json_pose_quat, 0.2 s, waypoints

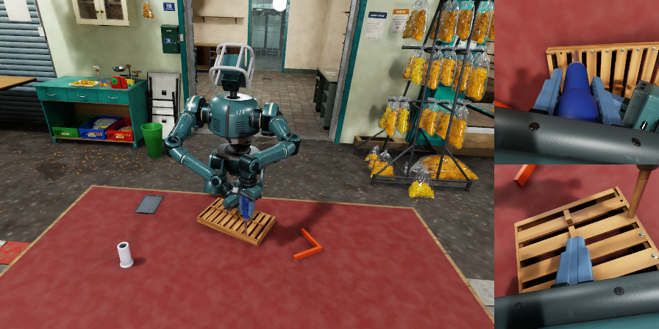R 520 202 817, 33 75 -58, 92 -40 0, 0. L 611 212 919, 1 -1 -100, -52 -85 0, 35. Base. Camera 1544 399 1625, -87 -18 -47, -22 98 3
{"right": {"position": [0.520, 0.202, 0.817], "rotation": [0.251, -0.744, -0.486, -0.384], "gripper": 0.000}, "left": {"position": [0.611, 0.212, 0.919], "rotation": [0.002, 0.963, -0.271, 0.008], "gripper": 0.035}, "base": [0.000, 0.000, 0.000]}

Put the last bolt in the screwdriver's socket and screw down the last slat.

{"right": {"position": [0.520, 0.201, 0.811], "rotation": [0.250, -0.746, -0.487, -0.380]}, "left": {"position": [0.611, 0.212, 0.921], "rotation": [0.001, 0.962, -0.271, 0.007], "gripper": 0.000}}
